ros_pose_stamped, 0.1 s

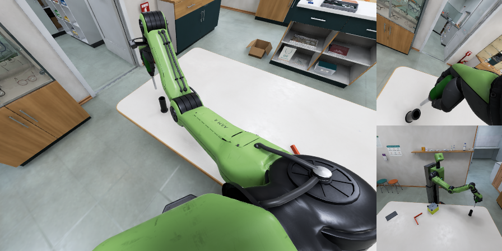R 720 -82 1060, -1 -2 -100, 98 20 -1, 27, tips 15 24 124, 25 68 125, 5 65 125, -10 43 56. Base. Head -22 56. Camera 116 -27 1435, 52 -21 -83, -38 -93 0
pose: {position: {x: 0.7202, y: -0.0823, z: 1.0600}, orientation: {x: 0.633, y: 0.774, z: -0.009, w: 0.004}}
gripper: {position: 0.0274}
thumb: {thumb_x: 0.0151, thumb_y: 0.0241, thumb_z: 0.1242}
index: {index_x: 0.0247, index_y: 0.0676, index_z: 0.1255}
middle: {middle_x: 0.0054, middle_y: 0.0654, middle_z: 0.1250}
ring: {ring_x: -0.0100, ring_y: 0.0429, ring_z: 0.0556}
base: {forward: 0.0000, left: 0.0000, turn_left: 0.000}
head: {pan: -0.385, tilt: 0.977}

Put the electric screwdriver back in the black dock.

pose: {position: {x: 0.7155, y: -0.0890, z: 1.0328}, orientation: {x: 0.636, y: 0.771, z: -0.009, w: 0.004}}
gripper: {position: 0.0128}
thumb: {thumb_x: 0.0182, thumb_y: 0.0559, thumb_z: 0.1124}
index: {index_x: 0.0214, index_y: 0.0491, index_z: 0.1195}
middle: {middle_x: 0.0056, middle_y: 0.0535, middle_z: 0.1196}
ring: {ring_x: -0.0099, ring_y: 0.0425, ring_z: 0.0558}
head: {pan: -0.385, tilt: 0.975}
